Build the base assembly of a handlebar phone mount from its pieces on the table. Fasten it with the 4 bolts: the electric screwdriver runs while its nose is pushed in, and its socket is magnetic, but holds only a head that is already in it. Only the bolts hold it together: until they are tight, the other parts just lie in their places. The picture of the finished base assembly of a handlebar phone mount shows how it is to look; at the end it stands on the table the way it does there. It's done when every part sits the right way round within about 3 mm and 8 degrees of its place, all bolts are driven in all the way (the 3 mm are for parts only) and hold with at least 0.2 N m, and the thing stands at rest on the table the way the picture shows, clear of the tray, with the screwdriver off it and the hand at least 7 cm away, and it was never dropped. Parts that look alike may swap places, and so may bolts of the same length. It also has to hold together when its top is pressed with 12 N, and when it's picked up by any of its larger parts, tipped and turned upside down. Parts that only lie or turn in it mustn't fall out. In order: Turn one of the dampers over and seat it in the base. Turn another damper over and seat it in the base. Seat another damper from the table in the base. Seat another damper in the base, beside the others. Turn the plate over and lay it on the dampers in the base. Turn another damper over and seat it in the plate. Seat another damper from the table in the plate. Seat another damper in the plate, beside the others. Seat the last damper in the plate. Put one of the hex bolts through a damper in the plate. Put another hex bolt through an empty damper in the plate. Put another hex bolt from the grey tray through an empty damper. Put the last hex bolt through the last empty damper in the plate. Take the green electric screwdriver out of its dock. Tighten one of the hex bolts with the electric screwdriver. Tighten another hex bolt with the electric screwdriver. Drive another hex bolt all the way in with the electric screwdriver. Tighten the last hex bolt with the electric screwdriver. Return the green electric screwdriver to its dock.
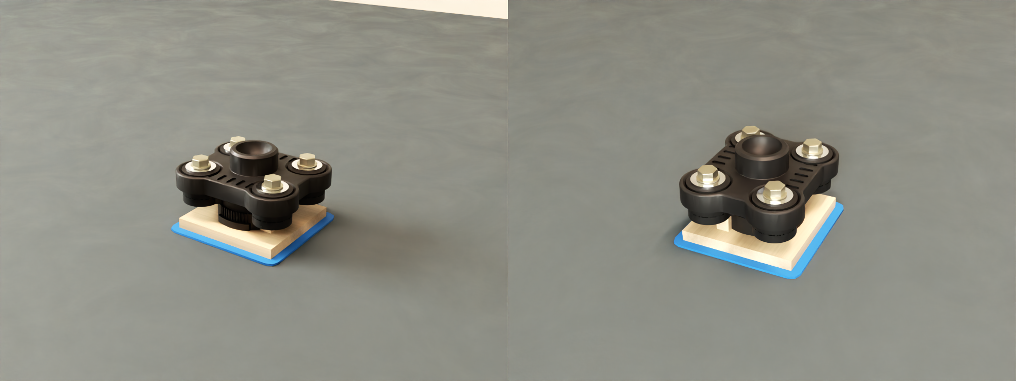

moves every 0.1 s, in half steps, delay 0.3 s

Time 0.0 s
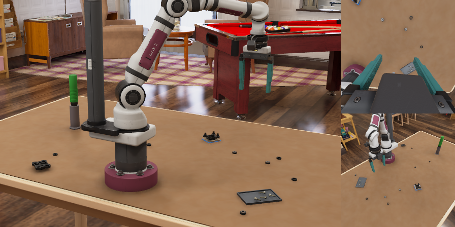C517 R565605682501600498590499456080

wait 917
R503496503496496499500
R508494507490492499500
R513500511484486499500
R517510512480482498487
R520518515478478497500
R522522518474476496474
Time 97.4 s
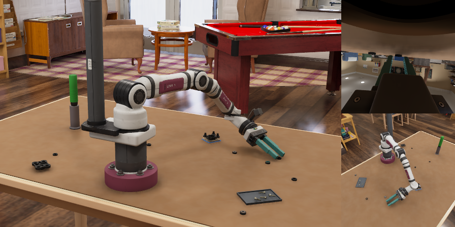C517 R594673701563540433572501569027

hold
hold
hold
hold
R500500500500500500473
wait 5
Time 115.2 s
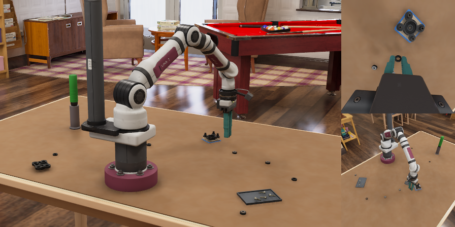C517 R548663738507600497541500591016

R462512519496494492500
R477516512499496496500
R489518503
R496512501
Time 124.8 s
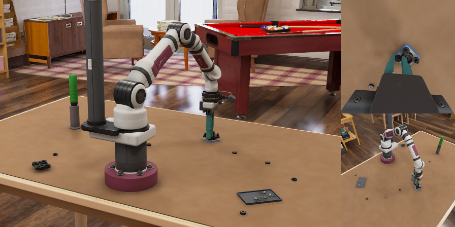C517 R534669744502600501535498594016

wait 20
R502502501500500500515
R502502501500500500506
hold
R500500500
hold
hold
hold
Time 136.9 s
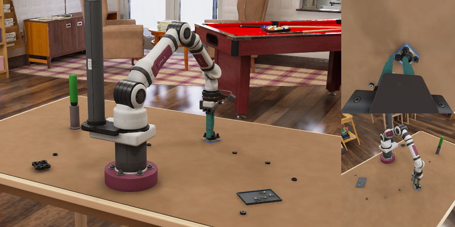C517 R534667744502600501535498594022

R411468488480522491500
R401478487477526493500
R400484484475528492500
R402488483476528490500
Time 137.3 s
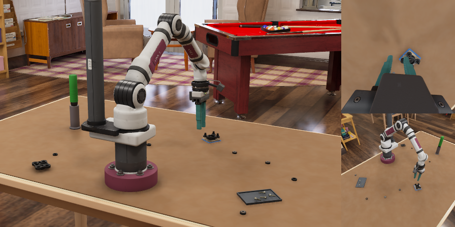C517 R523658743506600493544504590027

R402492483476528490500
R401494480475526492500
R400494478475526492500
R400496478475528492500
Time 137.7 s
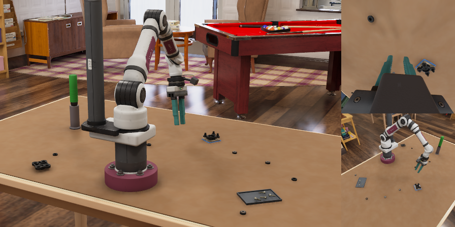C517 R502655741511596475562513578027

R400500478475528492500
R399502473475528492500
R399502469475528492500
R401502470478528491500
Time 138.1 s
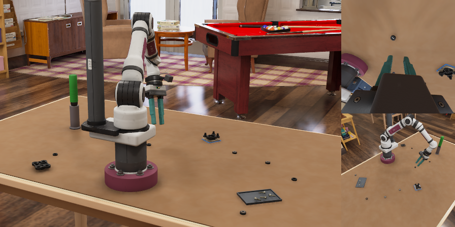C517 R480654737512589457577519561027

R400500471478528491500
R400502471477526493500
R404506471477526493500
R406508467477528493500
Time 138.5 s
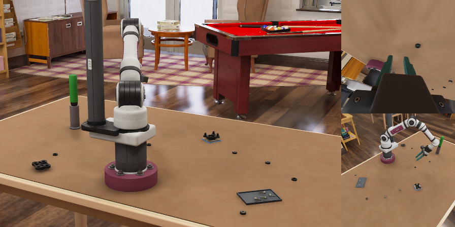C517 R459654731509580441589521541027

R403508462477528493500
R403510462477528493500
R402512464478528491500
R402514464478526491500
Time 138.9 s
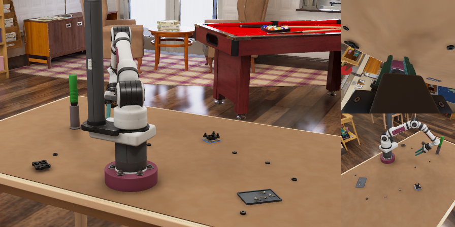C517 R439655725502569427596519520027

R403514462477526493500
R407516463479526493500
R409520464480526491500
R417526464482526492500
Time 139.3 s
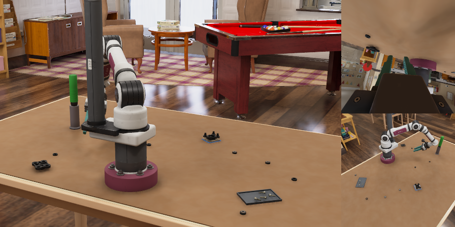C517 R416659717491555417599512497027

R425528467483524494500
R439528476487518496500
R453528483490514497500
R470528488494510498500
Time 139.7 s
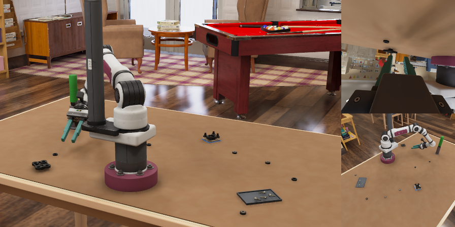C517 R399664709480544412598504480027

R484524493498506499500
R492516498500504500500
hold
hold
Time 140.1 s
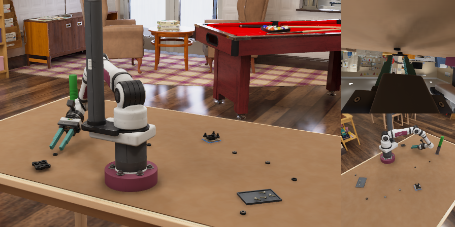C517 R392669707476540412596501474027

hold
hold
hold
hold
hold
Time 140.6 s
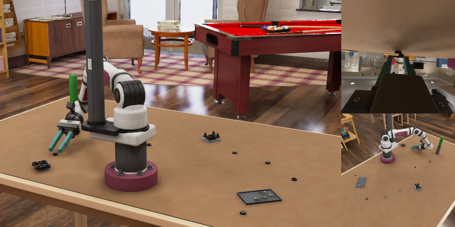C517 R391670707474540412596501472027

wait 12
R498502499
R497508497
R497514497
R496512499
R498508499
R500504500
hold
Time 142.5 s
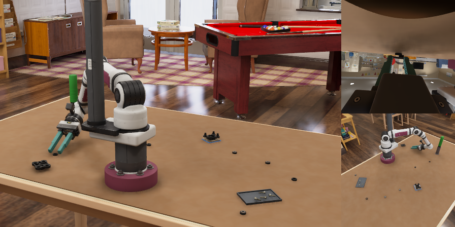C517 R391672706474540412596501472027

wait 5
R500500500500500500472
hold
hold
hold
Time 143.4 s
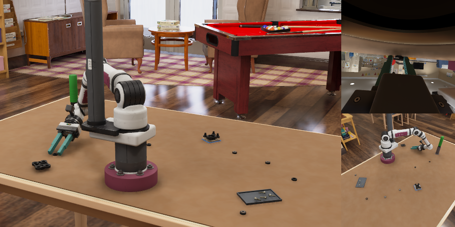C517 R391673706474540412596501472027

hold
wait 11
R502496501
R506482502501500498500
R513468506504502493500
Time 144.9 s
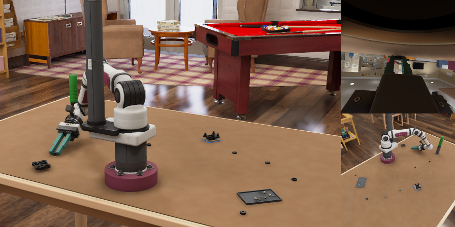C517 R391673706474540412596501472016

R529462516507506485500
R545464523511510478500
R556472527515510473500
R563480527516510470500
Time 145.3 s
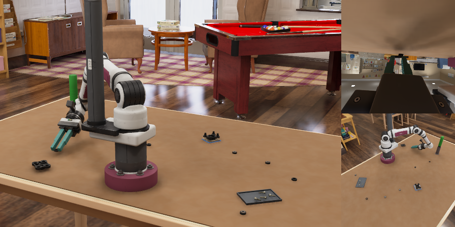C517 R393668707474543414595498470016

R565484527516512470500
R564486529516512470500
R563488531516512470500
R563490531517512468500
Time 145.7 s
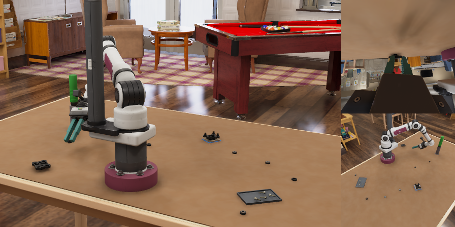C517 R405663713476557421590484461016

R565492532517512468500
R566494530517512468500
R566494530517512468500
R566496530517512468500
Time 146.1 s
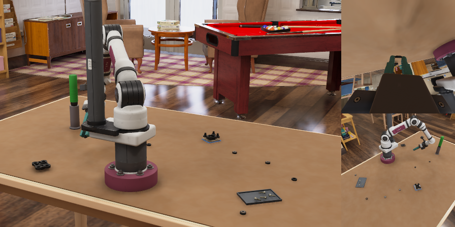C517 R419660720483571432581470449016

R564496529516512470500
R562496529518512470500
R563496531519512468500
R563496531517512468500
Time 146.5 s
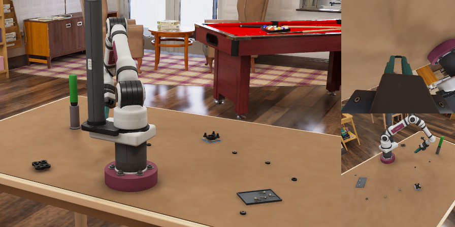C517 R433659726493581442567461437016

R563496531517512468500
R563498531519512468500
R565502532519512468500
R565502532517512468500
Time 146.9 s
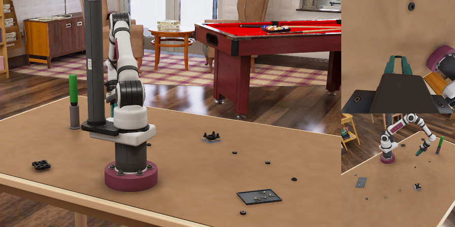C517 R447658733507588453551456426016

R565502532517512468500
R565502534519512468500
R565504534519512468500
R565504532519512468500
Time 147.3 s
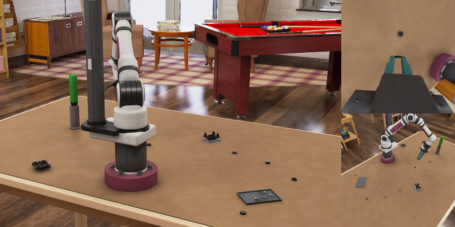C517 R461658740523590463534457416016

R563504531519514468500
R563506531519514468500
R565508532519512468500
R566510530517512468500
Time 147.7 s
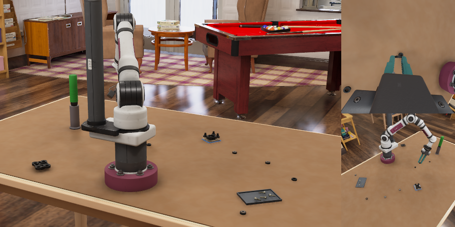C517 R475658746540587471516463409016

R563512531517512468500
R563514533519512468500
R563514533519512468500
R561516533518510470500
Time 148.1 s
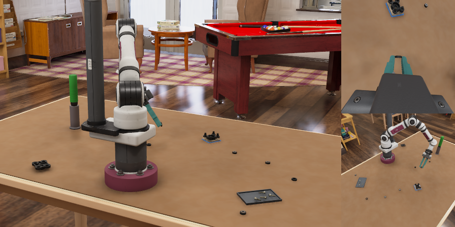C517 R489659752556580477499473404016

R558520529518510472500
R550524527515508473500
R541528524513506479500
R530528518509504484500
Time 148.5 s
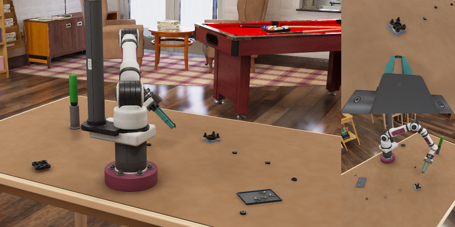C517 R502662759570569480485487402016

R518528510505502491500
R507524504
R502512501503500499500
hold
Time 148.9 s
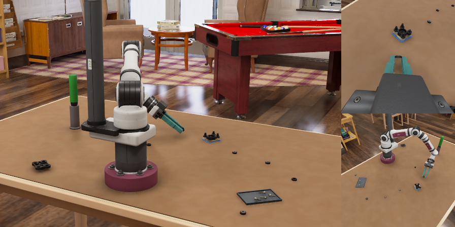C517 R510669763578560481478497402016

hold
hold
hold
hold
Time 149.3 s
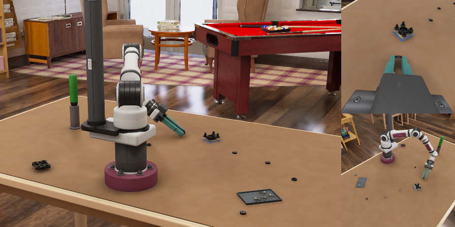C517 R511670763578560482478498402016

hold
R500502500
R500506500
R502508501
R502506501
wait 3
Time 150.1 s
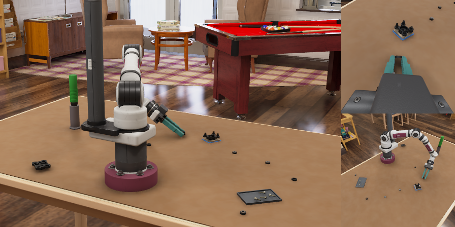C517 R511671763578559481478498402016

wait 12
R500500500500500500515
R500500500500500500511
hold
hold
hold
hold
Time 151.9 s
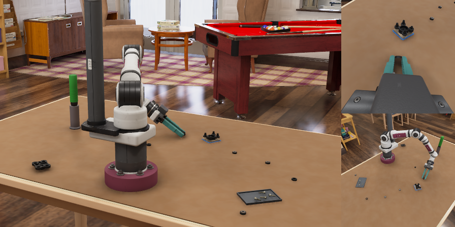C517 R511672763578560482478498402031

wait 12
R500498500499500502500
R500490500501500504500
R500486500503502511500
R500488500506502521500
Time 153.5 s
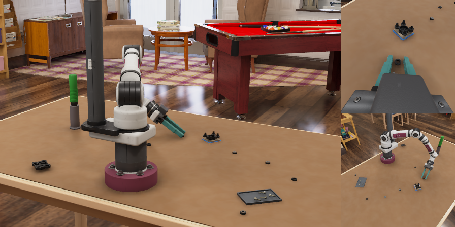C517 R511671763578560482478498402027

R499492502508502528500
R498496499508504534500
R498498499509504537500
R496498499511504537500
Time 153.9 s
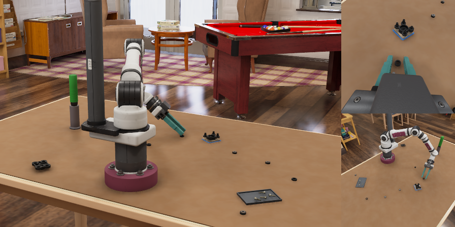C517 R511669763571569483478498402027

R496498501511504537500
R497498501509504537500
R498500499509504537500
R498500499509504537500
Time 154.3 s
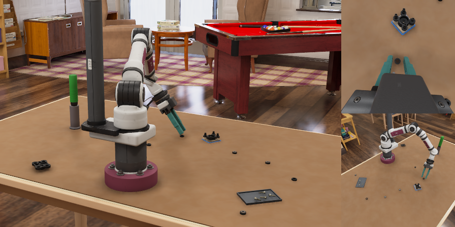C517 R511669763550586487476499403027

R497502501509502537500
R497504501508502534500
R500504500507502530500
R500502500507502523500
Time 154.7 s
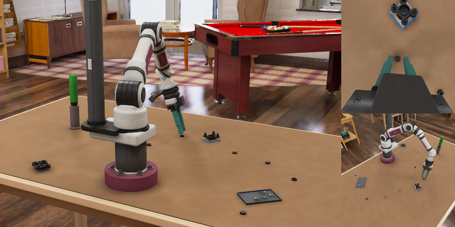C517 R511669763524597492474499404027

R500502500506502519500
R498506499504502514500
R498506499501502509500
R500504500501500504500
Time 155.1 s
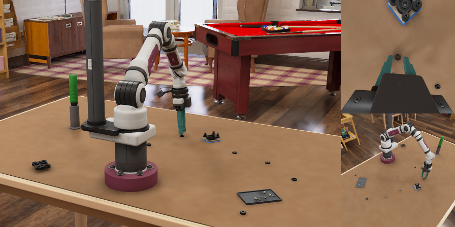C517 R511670763503600498472499404027

hold
R500500500
hold
hold
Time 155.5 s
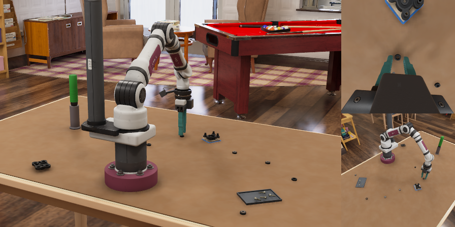C517 R511671763498600499472498404027

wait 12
R500506500
R500512500
R501512503
R501508503
R500506500
hold
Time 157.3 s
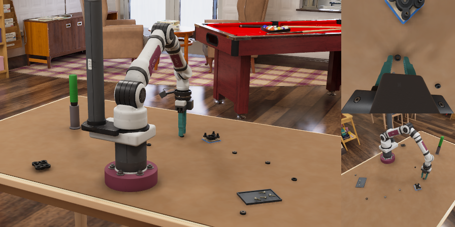C517 R511672763498600499472498404027

hold
hold
hold
hold
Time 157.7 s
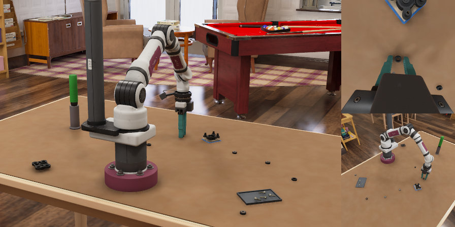C517 R511673763499600499472498404027

hold
hold
R500500500500500500473
hold
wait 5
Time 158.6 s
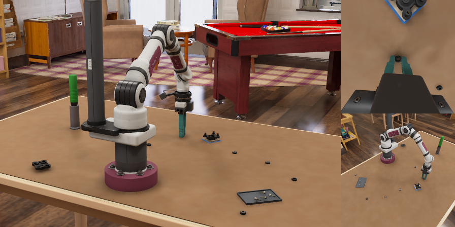C517 R511673763499600499472498404016

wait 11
R500496500
R502484501
R508468501
R530454497501502504500
R553448492501504509500
R573456488503506511500
R585468484504506514500
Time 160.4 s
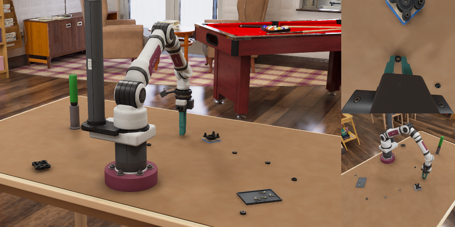C517 R512668763498600499472499404016

R587484486504506514500
R583498491505504510500
R568510493504504508500
R551518493503504505500
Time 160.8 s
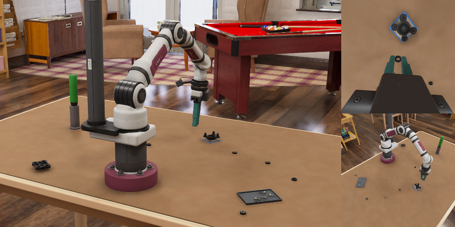C517 R529660760488599502468498405016

R528522497
R511522499502500501500
R504514499
hold
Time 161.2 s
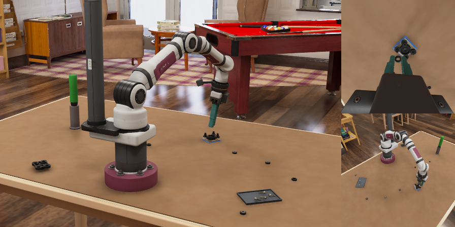C517 R541662759482598504466498406016

hold
hold
hold
hold
